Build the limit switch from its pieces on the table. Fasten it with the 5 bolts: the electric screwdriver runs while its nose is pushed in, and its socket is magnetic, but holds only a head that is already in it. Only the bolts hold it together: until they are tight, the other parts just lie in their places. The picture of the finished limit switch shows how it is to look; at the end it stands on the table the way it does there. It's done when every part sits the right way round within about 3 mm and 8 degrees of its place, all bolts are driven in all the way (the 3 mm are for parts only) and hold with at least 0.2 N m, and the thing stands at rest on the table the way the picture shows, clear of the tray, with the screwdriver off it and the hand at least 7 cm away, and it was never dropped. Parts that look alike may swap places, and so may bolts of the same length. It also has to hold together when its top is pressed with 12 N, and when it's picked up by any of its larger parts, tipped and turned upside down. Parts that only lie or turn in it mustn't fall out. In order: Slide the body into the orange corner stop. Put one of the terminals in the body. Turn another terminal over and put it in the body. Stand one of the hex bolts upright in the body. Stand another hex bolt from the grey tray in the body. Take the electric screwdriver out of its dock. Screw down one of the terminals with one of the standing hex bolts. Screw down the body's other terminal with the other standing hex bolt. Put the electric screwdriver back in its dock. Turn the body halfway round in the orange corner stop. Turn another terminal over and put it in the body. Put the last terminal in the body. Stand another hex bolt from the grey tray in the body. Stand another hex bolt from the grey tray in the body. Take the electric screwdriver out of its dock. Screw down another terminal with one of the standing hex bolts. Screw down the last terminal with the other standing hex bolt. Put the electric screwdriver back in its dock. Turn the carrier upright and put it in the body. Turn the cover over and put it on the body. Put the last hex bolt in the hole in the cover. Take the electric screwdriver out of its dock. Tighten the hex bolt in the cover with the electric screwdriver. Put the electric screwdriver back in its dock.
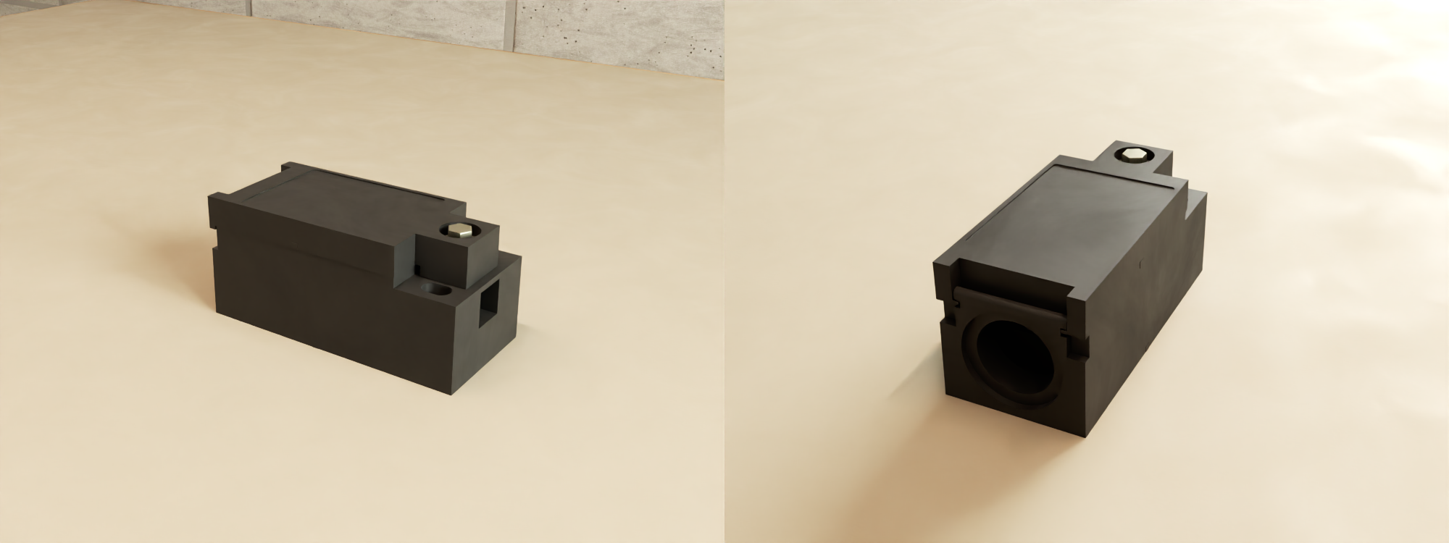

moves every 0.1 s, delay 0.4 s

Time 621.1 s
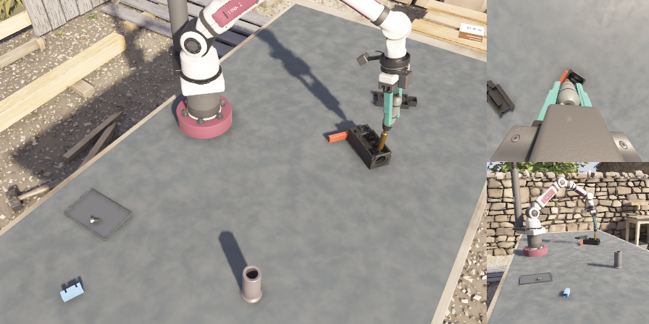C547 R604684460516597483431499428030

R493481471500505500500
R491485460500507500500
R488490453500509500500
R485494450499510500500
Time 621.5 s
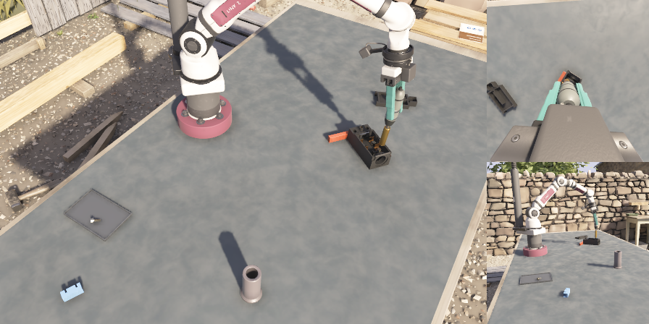C547 R603676457516597482429499429030

R482495449499510500500
R479496449499510500500
R476497450499509500500
R474497452499509500500
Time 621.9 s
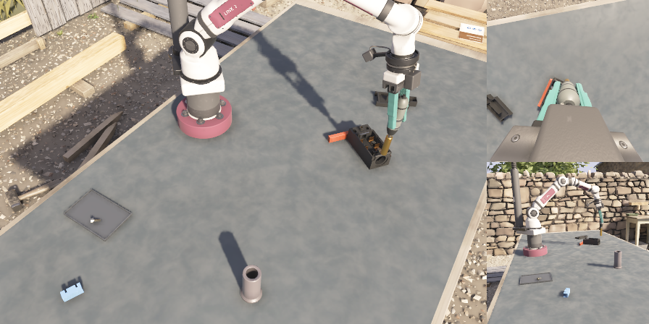C547 R598671440514597482422499438030

R473497454499510500500
R471497456499510501500
R468498456499510501500
R465497457499509500500
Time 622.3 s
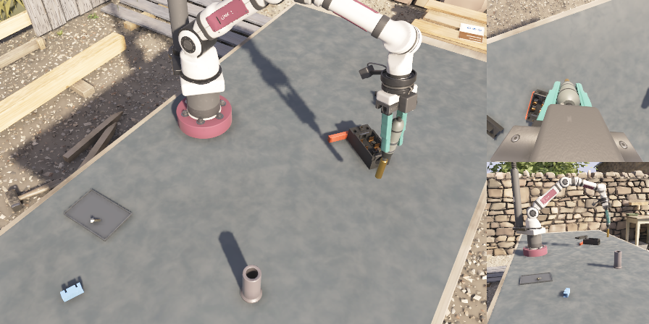C547 R589669419511597479414499449030

R463497460500509500500
R463497462500509500500
R463496463499509500500
R461495463499510500500
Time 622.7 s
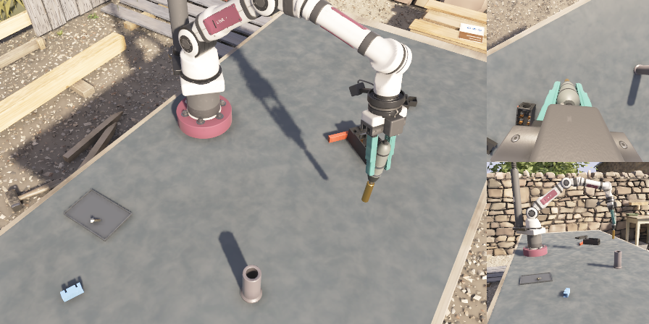C547 R576669400508597478407499462030

R458494464499510501500
R456495466499509501500
R454495469500509500500
R453496471500509500500
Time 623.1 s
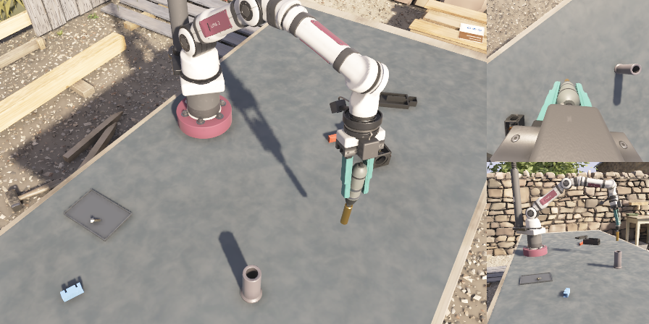C547 R560667383505597477403499475030

R453496473499509500500
R453496475499509500500
R452497477500509501500
R455498480500509501500
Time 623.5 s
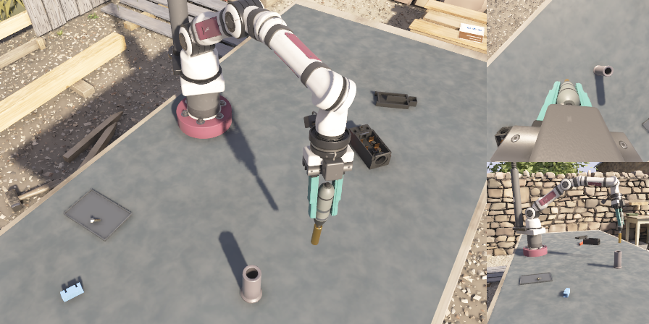C547 R541665370502597477401499488030

R460499484499507500500
R470500489499505500500
R480499494500504500500
R490499497
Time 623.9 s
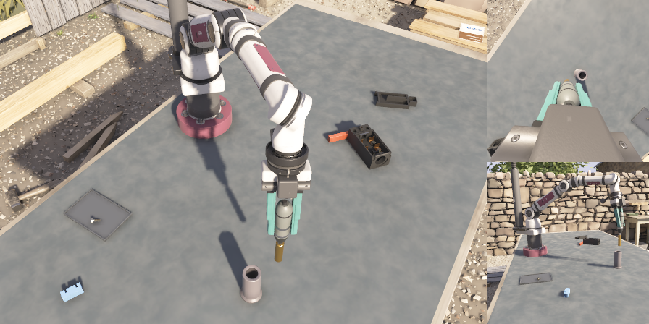C547 R520664359499597477400499501030

hold
hold
hold
hold
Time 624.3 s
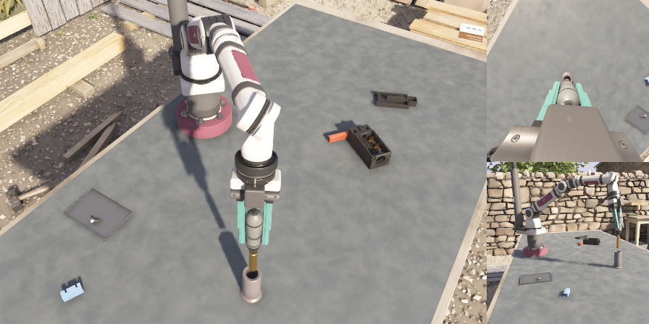C547 R509664355498597476400500509030

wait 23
R500501500
R500503500
R500507500499500501500
R501510500
R501515500
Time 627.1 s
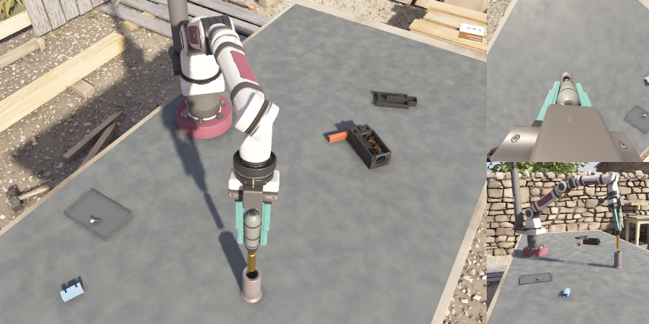C547 R509664355498597476400500509030

R501520501
R501523501
R501524500
R500523500
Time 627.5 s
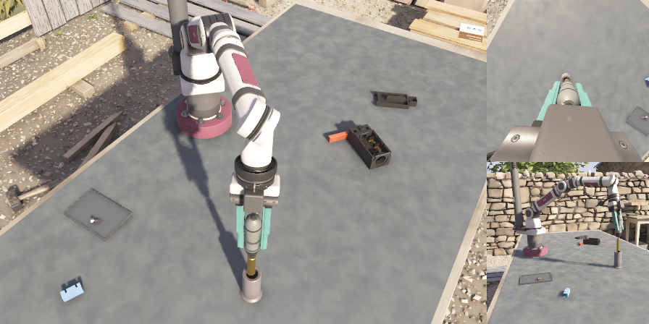C547 R509668355497597475400499509030

R500521501
R500517501
R500512500
R500507500
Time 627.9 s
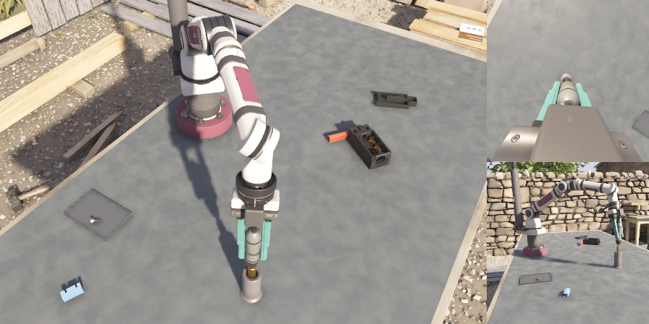C547 R509678355497597476400499509030

R500504500
hold
R500500500
hold
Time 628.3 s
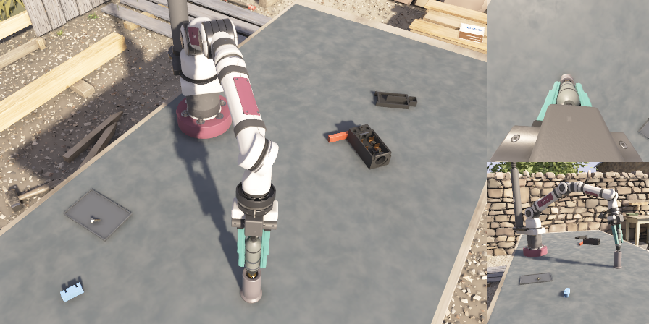C547 R509685355497597475400499508030

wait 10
R500500500
R500502500
R500504500
R500505500
R500505501
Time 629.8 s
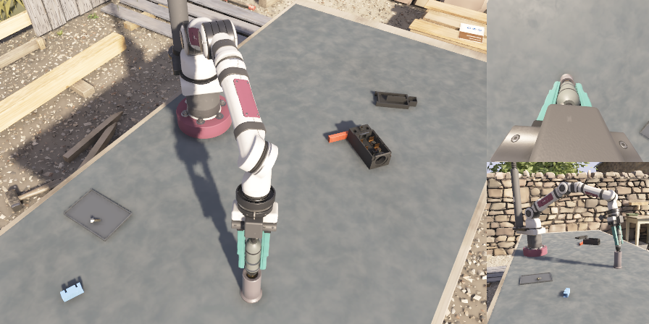C547 R509686355497597475400499509030

R500504501
R500503500
R500502500
hold
